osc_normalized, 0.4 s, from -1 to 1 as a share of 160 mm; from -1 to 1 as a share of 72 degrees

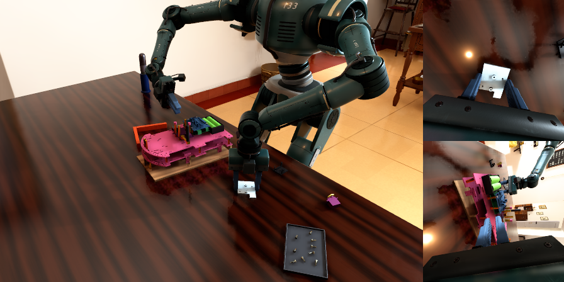R 446 -142 119, 12 92 -37, 5 37 93, 11. L 462 247 12, 0 0 -100, -75 66 0, 51. Base. Camera 1030 791 634, -54 -67 -51, -78 62 0

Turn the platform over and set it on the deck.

[-0.003, 0.048, 0.107, -0.024, -0.092, 0.074, -0.01, -0.006, -0.013, 0.135, -0.009, 0.000, 0.000, 0.25, 0.000, 0.000, 0.000]
